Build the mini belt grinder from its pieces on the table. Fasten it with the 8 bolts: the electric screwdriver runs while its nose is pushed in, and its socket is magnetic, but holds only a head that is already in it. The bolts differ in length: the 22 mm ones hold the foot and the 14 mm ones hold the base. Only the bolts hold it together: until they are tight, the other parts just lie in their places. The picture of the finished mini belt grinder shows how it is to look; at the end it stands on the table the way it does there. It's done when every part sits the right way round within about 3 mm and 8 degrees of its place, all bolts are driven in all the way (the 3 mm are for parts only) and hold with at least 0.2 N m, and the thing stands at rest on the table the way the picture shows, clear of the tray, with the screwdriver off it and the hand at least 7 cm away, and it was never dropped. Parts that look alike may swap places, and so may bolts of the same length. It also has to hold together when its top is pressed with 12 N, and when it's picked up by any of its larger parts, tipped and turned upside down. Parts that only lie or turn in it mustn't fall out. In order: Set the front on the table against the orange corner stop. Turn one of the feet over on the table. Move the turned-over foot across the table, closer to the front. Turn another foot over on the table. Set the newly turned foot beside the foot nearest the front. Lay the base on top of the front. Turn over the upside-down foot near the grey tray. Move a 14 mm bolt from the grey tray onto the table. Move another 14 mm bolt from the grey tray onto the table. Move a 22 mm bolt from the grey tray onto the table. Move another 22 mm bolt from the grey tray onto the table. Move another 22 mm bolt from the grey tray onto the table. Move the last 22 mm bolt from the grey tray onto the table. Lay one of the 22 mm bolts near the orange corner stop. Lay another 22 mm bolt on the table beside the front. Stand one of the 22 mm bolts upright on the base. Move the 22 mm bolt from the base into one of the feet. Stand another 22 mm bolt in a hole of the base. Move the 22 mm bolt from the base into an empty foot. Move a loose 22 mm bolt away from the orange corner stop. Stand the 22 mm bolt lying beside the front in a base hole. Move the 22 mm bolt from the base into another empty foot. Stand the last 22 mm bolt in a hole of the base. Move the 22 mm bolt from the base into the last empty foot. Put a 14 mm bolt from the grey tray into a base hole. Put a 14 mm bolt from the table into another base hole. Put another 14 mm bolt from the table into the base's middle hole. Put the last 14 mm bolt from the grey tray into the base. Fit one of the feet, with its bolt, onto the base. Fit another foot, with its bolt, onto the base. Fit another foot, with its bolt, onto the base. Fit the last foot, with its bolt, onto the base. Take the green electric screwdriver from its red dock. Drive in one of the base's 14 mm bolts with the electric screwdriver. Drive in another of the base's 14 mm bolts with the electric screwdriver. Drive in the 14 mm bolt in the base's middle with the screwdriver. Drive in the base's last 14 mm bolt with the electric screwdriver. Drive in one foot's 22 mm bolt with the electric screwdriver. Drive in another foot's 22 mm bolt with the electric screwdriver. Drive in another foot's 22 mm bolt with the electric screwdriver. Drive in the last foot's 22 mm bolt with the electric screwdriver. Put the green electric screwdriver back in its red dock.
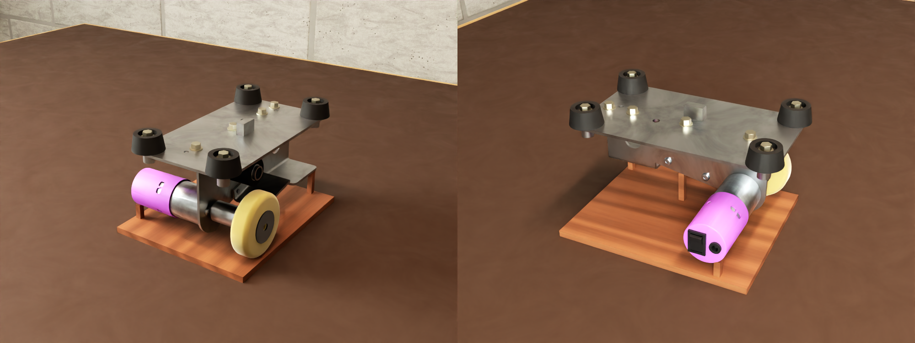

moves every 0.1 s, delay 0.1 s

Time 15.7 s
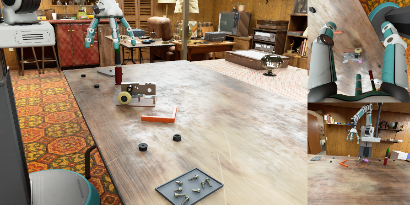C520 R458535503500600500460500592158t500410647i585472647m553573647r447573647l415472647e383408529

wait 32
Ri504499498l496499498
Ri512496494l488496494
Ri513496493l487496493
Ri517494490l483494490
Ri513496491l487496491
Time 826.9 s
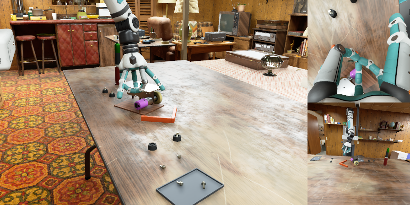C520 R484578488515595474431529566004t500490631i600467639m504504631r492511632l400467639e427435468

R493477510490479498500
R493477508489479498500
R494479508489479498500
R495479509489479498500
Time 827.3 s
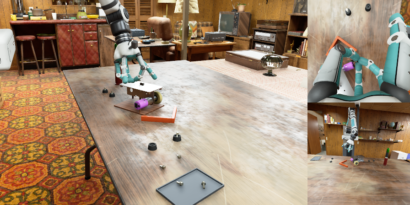C520 R481569492528590467415539536004t500490631i600467639m504504631r492511632l400467639e419431470

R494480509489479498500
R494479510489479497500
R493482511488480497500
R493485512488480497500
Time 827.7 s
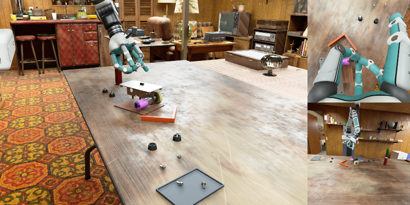C520 R479560497542583464411545501004t500490631i600467639m504504631r492510632l400467639e412427472

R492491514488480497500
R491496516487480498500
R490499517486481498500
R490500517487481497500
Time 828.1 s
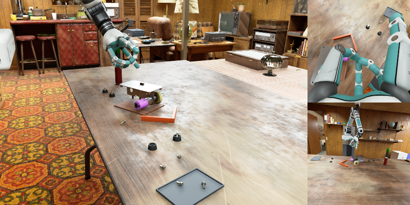C520 R476556503556575464418545466003t500490631i600467639m504504631r492510632l400467639e407427475

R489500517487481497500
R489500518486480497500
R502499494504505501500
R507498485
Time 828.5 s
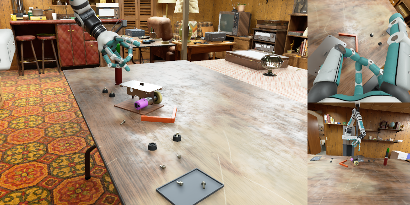C520 R472556511569565468434538436003t500490631i600467639m504504631r492510632l400467639e403430482

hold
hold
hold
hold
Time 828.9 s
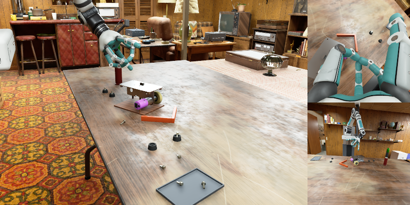C520 R474555508564569466426542447003t500490631i600467639m504504631r492510632l400467639e404428479

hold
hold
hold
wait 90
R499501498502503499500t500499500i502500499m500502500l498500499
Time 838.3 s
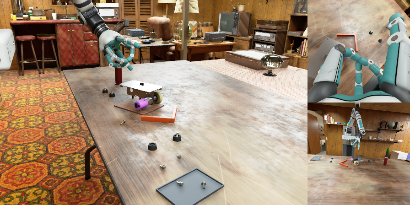C520 R474555508564569466426542448003t500490631i600467639m504504631r492510632l400467639e404428479

R500503497506508499500t500496501i507498495m503506501r499502500l493498495
R500506495511515499500t500493501i511497491m506509501r498504500l488496491
R501509492516521499500t500493501i511496491m505509501r497504500l489496491
R501512489520528499500r498503501
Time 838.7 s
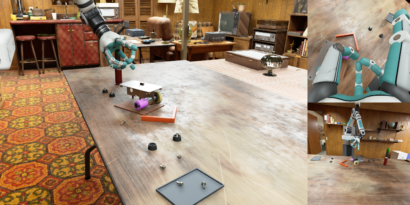C520 R474558507559572464419548465013t500485632i608465633m508510632r491512632l392465633e406429479

R502515488522534498500i503499497m502503501
R503517488523537497500l499500499
R503518487522538497500
R502517487521539497500
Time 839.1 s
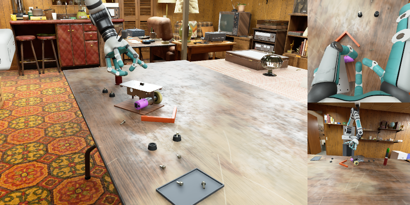C520 R475565502543583464419553525020t500482632i612464629m510514633r490514633l388463629e411430477

R501517487520539497500
R502517488519540497500
R502517487518541497500
R503517487516541497500
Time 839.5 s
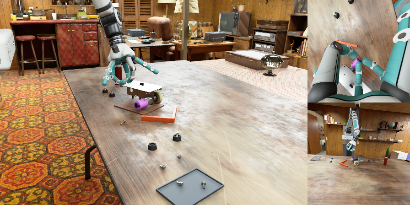C520 R475574497526591469453540579020t500482632i612464629m511514633r490514633l387463629e418432475

R503517487515541497500
R502517487514542497500
R502517487513542498500
R503517488512542498500
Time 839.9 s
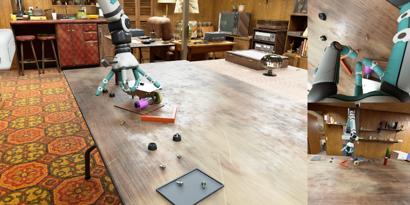C520 R476582492513597477512521597020t500482632i612464629m511514633r490514633l387463629e424435471

R503516489511542498500
R503516488510543498500
R503516487509543499500
R502517486509543499500
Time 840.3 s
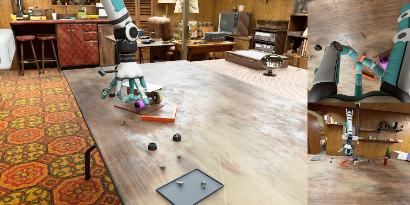C520 R478589488504599487569506572020t500482632i612464629m511514633r490514633l387463629e431439467

R502516486508543499500
R502514487506540499500
R502512489505535500500
R500509492504526500500
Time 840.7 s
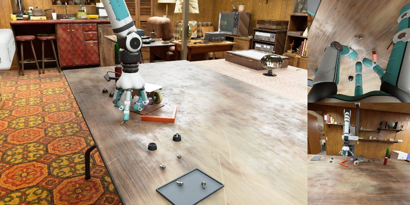C520 R479596483500600497598501519020t500482632i612464629m511514633r490514633l387463629e437442463

R499507494503518500500
R499504497502510500500
hold
hold
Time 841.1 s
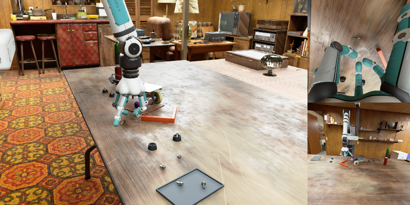C520 R479599482499600500600501495020t500482632i612464629m511514633r490514633l387463629e440444461

hold
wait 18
R498500500500501500500
R495502503500502500500
R490505507500503500500
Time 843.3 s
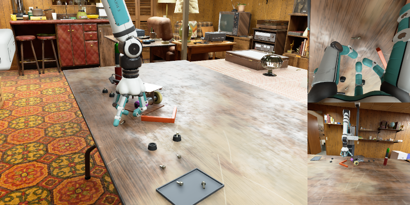C520 R479599482499600500600501496020t500482632i612464629m511514633r490514633l387463629e440444462

R487509512500504499500
R485511514500505499500
R485513514500505500500
R487513512500504500500
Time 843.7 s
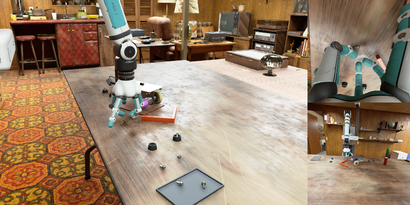C520 R474603487500600500599500489020t500482632i612464629m511514633r490514633l387463629e439446466

R492513507500503500500
R497511502
R499508500
R500505499
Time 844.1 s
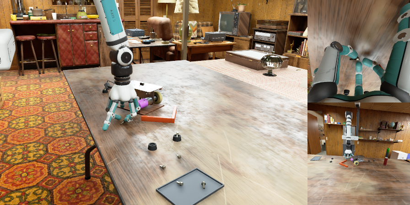C520 R470609490500600499599500485020t500482632i612464629m511514633r490514633l387463629e439451470

hold
hold
hold
hold
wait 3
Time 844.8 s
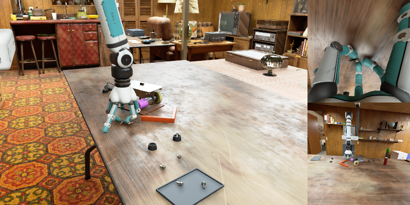C520 R470610490500600500599500485020t500482632i612464629m511514633r490514633l387463629e440452471

R499500499
hold
R500500499t500504500m498497500r502497500
Rt500505500m497496500r503496500
Rt500505500m497496500r503496500
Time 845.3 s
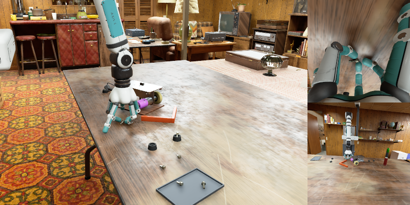C520 R470610490500600500599500485017t500484632i612464629m510513633r490513633l387463629e440452471

Rt500505500m497496500r503496500
Rt500505500m497496500r503496500
Rt500499500m497496500r500499500
R499500499t500498500m496495500r500500499
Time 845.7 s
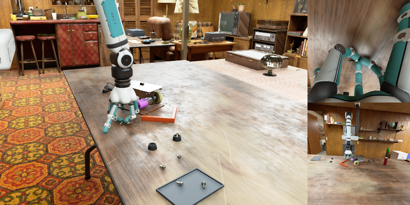C520 R470610490500600500599500485007t500489633i612464629m507509633r493510634l387463629e440452471

Rm496495501
Rt500503499m499499498r502498498
Rt500504498i498501502m499500498r503496498l504501504
Ri496501504m500501497l506502505
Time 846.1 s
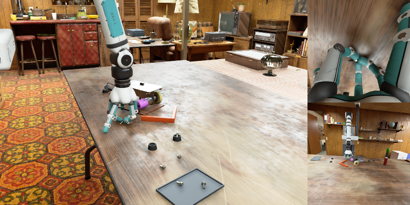C520 R470611490500600500599500485005t500488633i612464629m505505633r492510633l387463629e440452471

Ri495501504l506502505
Ri494502505l504501504
R500499499i494502505l506502504
R500497499i495502504l506502504
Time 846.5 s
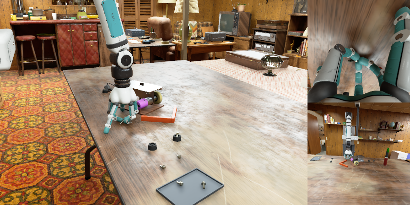C520 R470611490500600500599500485004t500489632i607465634m505505631r493509633l393465634e440452471

R500496499i495502504
Ri494502504l504501503
Rl503501502
hold
hold
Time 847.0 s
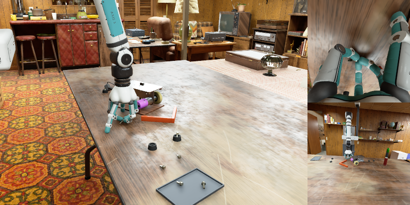C520 R470610490500600500599500485004t500489632i602467638m505505631r493509633l399467638e440452471

R500499499
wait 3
R499500500
R499502500
hold
Rr502498498
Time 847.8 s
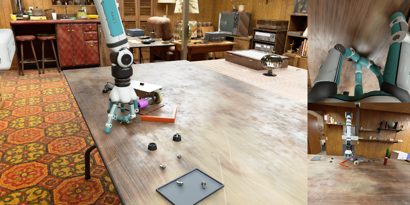C520 R470610491500600500599500485004t500489632i601467638m505505631r493509633l399467638e440452471

Rt500501500i499500501r501499499l501500501
Rt500499500i500501500m500501500r499500500l501500500
Ri500501500l501500500
Rt500499500i500501500m501501500r500501500
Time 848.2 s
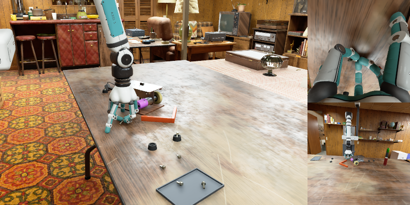C520 R470610491500600500599500485005t500489632i601467638m505505631r492510634l398467638e440452471

Rt500499500i499500500m501501500r500501500
Rt500497500i499500500m502502500r499502500l501500501
Rt500494500i501499499m504507501r497505500l498499499
Rt500495500i506498496m504507501r498504499l496499498
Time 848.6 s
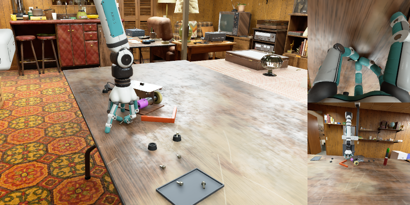C520 R470610491500600500599500485009t500486632i601467637m507507631r491511634l398467637e440452471

Ri507498496m503506501l491497493
Ri511497492l491497493
Ri507498494m501502501
Ri503499497
